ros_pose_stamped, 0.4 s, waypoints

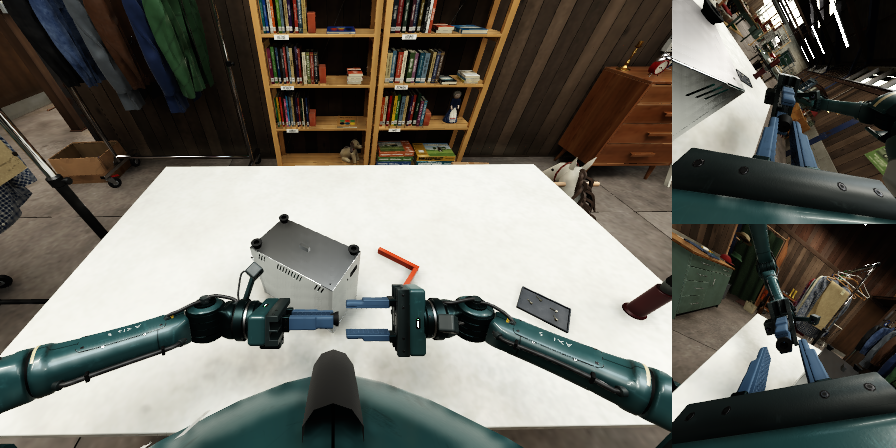R 329 -32 200, 0 100 0, 71 0 71, 40. L 329 14 199, 0 -100 0, -71 0 71, 17. Base. Camera 112 -1 631, 73 -1 -68, -1 -100 0
right_pose: {position: {x: 0.3290, y: -0.0320, z: 0.1997}, orientation: {x: -0.272, y: -0.652, z: -0.654, w: 0.271}}
right_gripper: {position: 0.0404}
left_pose: {position: {x: 0.3290, y: 0.0139, z: 0.1992}, orientation: {x: 0.654, y: -0.272, z: 0.270, w: 0.653}}
left_gripper: {position: 0.0174}
base: {forward: 0.0000, left: 0.0000, turn_left: 0.000}

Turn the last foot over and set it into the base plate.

right_pose: {position: {x: 0.3293, y: -0.0136, z: 0.1986}, orientation: {x: -0.272, y: -0.652, z: -0.654, w: 0.271}}
left_pose: {position: {x: 0.3291, y: 0.0140, z: 0.1992}, orientation: {x: 0.654, y: -0.272, z: 0.270, w: 0.653}}
left_gripper: {position: 0.0001}
base: {forward: -0.0001, left: 0.0000, turn_left: 0.000}
